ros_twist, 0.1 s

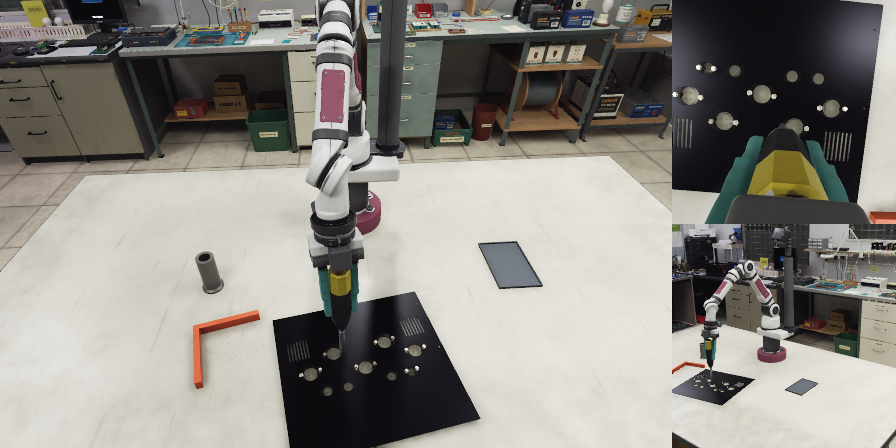R 429 -31 140, 17 4 -98, 21 -98 0, 33. Camera 883 -28 675, -78 -1 -62, 2 100 -3

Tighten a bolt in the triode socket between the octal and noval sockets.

twist: {linear: {x: -0.003, y: 0.022, z: 0.001}, angular: {x: -0.17, y: -0.10, z: 0.00}}
gripper: {position: 0.000}
